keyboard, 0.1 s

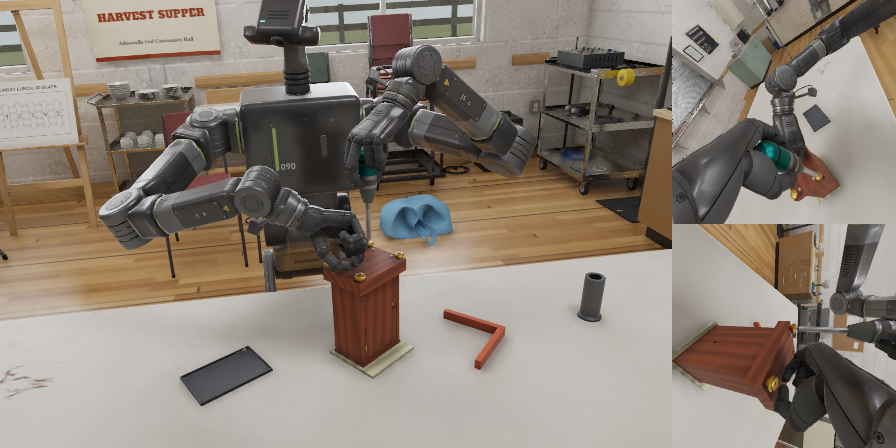R 10 455 842, 47 71 -52, 74 0 67, 0, tips 17 37 106, 19 57 108, 6 44 74, -10 40 66, -21 39 60. L 43 316 938, -3 100 -3, 79 4 61, 26, tips 16 -27 124, 23 -68 125, 6 -69 125, -10 -43 56, -22 -42 51. Base. Camera 654, -2 40 92, 100 5 0

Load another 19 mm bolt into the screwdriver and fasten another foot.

L> f1 x15
